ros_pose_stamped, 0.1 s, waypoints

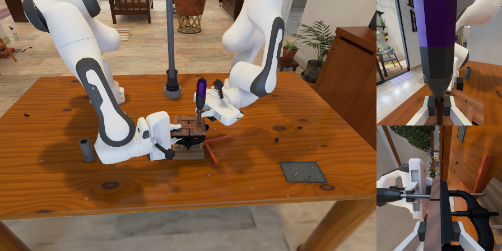R 496 15 133, -34 94 0, 0 0 -100, 34. L 473 102 206, 52 -85 3, -85 -52 1, 11. Camera 1118 3 669, -78 6 -63, 7 100 1
right_pose: {position: {x: 0.4958, y: 0.0148, z: 0.1328}, orientation: {x: -0.697, y: -0.123, z: 0.123, w: 0.696}}
right_gripper: {position: 0.0337}
left_pose: {position: {x: 0.4727, y: 0.1017, z: 0.2062}, orientation: {x: 0.610, y: -0.339, z: 0.623, w: 0.354}}
left_gripper: {position: 0.0106}

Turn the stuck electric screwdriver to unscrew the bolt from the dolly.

right_pose: {position: {x: 0.4957, y: 0.0152, z: 0.1327}, orientation: {x: -0.697, y: -0.123, z: 0.126, w: 0.695}}
right_gripper: {position: 0.0000}
left_pose: {position: {x: 0.4730, y: 0.1012, z: 0.2063}, orientation: {x: 0.605, y: -0.340, z: 0.632, w: 0.346}}
left_gripper: {position: 0.0000}
